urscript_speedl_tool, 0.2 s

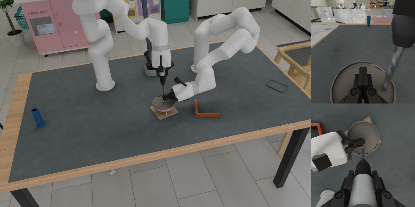R -11 844 1219, 1 100 0, -100 1 4, 34. L 8 988 1180, -96 20 -20, -20 0 98, 0. Camera 1082, -4 66 75, 100 6 0

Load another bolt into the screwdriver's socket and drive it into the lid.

speedl(in_tool([0.000, -0.008, -0.045, 0.00, 0.00, 0.00]), a=5) # right
rq_move(255) # right
speedl(in_tool([0.000, 0.000, 0.000, 0.00, 0.00, 0.00]), a=5) # left
rq_move(255) # left
